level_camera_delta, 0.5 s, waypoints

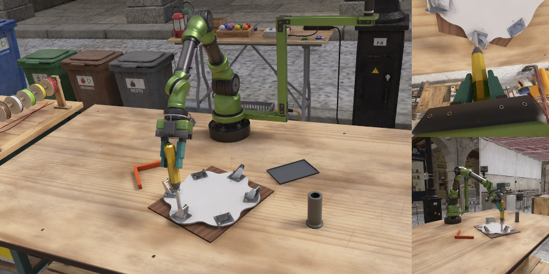R -156 596 1024, -16 82 -55, 96 0 -27, 34. Camera 783, -5 45 89, 100 10 0

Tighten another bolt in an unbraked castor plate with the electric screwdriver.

R500505501500500500466
